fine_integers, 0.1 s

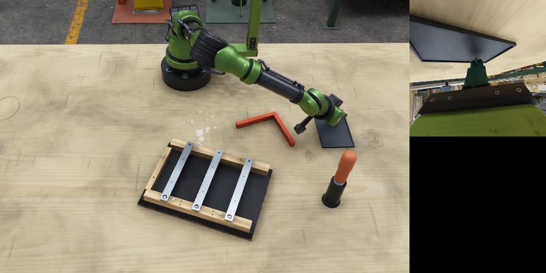R 222 462 29, -42 57 -71, -80 -59 1, 2. Camera 1101 52 983, -64 1 -77, 1 100 0
22248,46239,2890,-23399,11853,9767,186

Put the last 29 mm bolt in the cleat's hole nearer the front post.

22615,45542,5010,-23429,12104,9420,12
